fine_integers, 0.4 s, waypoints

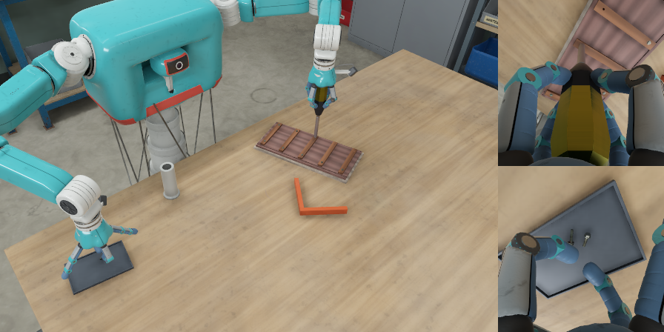R 449 -451 28, 0 0 -100, 100 5 0, 11, tips 0 -12 111, 94 0 110, 0 12 111, -96 0 109. L 473 296 159, 1 0 -100, 100 8 1, 26, tips 0 21 120, 21 0 121, 0 -19 120, -19 0 120. Base. Camera 1157 -585 903, -55 48 -68, 66 75 0
44887,-45075,2808,-21594,-22804,-48,1110,0,-1227,11145,9446,0,11015,0,1223,11105,-9593,0,10850,47350,29602,15917,21226,23085,156,2640,0,2125,12034,2103,0,12127,0,-1855,12025,-1867,0,12037,0,0,0

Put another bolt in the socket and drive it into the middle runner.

44935,-45062,2815,-21593,-22804,-39,1074,0,-1237,11149,9731,0,10730,0,1235,11101,-9600,0,10842,47301,29723,15386,21270,23120,112,1157,0,-366,10446,-1597,500,9330,-100,1444,9528,1734,500,9234,-3,1,0
